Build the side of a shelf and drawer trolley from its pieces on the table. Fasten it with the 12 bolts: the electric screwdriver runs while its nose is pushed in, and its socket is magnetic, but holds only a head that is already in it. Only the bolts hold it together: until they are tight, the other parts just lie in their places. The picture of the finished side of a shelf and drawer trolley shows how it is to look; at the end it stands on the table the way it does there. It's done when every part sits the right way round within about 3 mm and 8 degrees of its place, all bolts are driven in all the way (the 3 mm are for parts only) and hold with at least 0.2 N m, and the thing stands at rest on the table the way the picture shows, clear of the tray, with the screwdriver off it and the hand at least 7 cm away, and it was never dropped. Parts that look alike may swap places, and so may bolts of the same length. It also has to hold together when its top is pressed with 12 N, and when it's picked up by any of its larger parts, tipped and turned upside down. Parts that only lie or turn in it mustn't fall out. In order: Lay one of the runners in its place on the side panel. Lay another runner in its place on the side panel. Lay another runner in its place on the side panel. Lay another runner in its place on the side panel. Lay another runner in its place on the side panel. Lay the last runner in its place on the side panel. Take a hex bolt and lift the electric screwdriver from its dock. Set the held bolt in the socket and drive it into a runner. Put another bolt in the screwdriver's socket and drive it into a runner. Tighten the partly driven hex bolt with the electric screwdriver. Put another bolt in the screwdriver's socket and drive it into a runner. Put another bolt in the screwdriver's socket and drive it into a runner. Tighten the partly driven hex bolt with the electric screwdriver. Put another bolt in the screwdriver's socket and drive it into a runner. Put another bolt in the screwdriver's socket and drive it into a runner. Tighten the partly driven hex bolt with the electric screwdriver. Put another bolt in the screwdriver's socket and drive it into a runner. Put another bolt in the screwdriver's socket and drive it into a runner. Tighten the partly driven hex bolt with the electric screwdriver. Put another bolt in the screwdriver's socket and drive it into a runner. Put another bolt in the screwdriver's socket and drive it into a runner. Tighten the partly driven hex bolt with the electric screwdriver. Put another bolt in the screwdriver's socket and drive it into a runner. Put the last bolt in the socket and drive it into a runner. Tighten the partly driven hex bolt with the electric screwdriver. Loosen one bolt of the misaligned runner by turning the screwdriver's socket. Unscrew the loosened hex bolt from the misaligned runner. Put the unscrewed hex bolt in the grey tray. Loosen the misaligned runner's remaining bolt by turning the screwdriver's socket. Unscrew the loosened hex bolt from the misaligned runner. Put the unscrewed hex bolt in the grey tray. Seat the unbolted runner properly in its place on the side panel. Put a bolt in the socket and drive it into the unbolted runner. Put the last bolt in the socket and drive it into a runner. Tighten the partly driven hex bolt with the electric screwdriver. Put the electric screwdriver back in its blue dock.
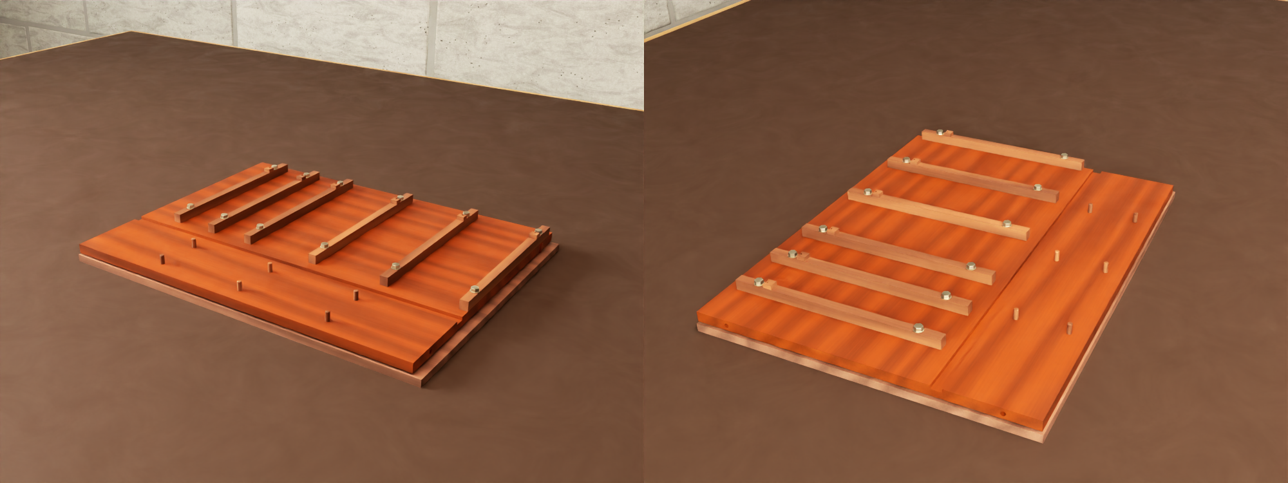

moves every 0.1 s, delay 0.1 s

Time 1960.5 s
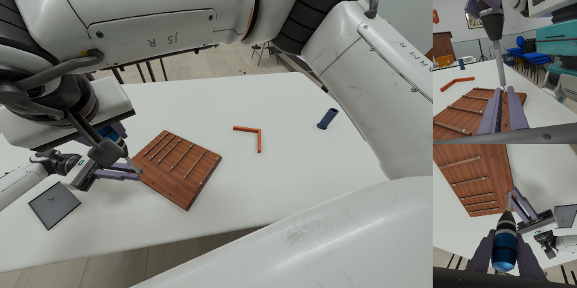C550 R440569305463583542425501433037e529511313 L439604301599512494494500400012e383571235 E480550

R526505519500507500500 L468501499500500509500
R531510526500509500500 L465504497500500513500
R534511528500510500500 L467507495500500516500
R536511529500511500500 L468509495500499518500
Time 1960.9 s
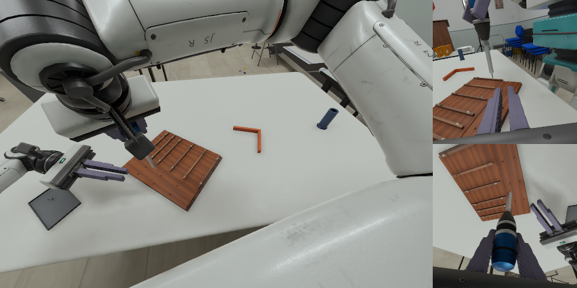C550 R451571313467583545420500441037e538512317 L426605300597524494494499400012e381566234 E480550

R537511530500511499500 L468510495500499519500
R537511531500511499500 L468509495500499519500
R537510531500512500500 L466508495500499518500
R537510530500512500500 L465508495500500518500
